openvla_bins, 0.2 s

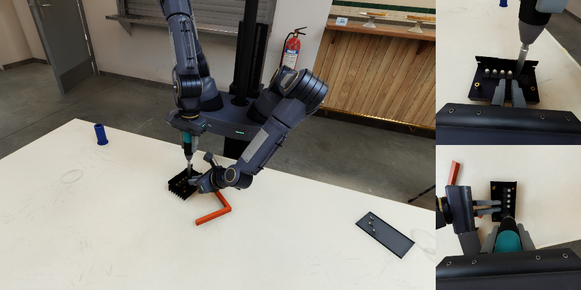R -103 7 852, -7 83 56, -87 -32 38, 33. L -91 133 891, -69 15 70, 59 -43 68, 11. Base. Camera 1420, 6 -82 -57

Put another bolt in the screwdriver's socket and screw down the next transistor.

128 128 128 128 128 128 0 128 128 128 128 128 128 25 128 128 128
